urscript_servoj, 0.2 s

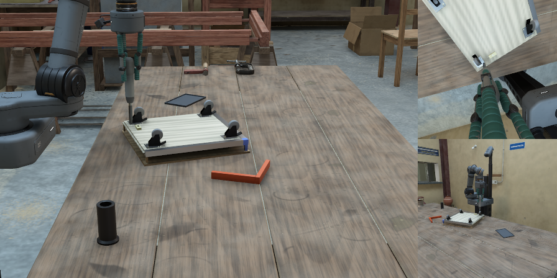R joints -15 -52 15 89 -28 92 9, 346 346 200, -1 -3 -100, 50 -87 2, 33. Torso joints 632. Base. Camera 623 -1547 649, -1 94 -33, 100 1 -1
servoj([-0.2586, -0.9028, 0.2649, 1.5526, -0.4901, 1.6139, 0.1533])
rq_move(188)
set_torso([0.632])
set_base([0.000, 0.000, 0.0000])

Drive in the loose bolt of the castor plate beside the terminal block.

servoj([-0.2552, -0.9068, 0.2660, 1.5626, -0.4855, 1.5978, 0.1605])
rq_move(217)
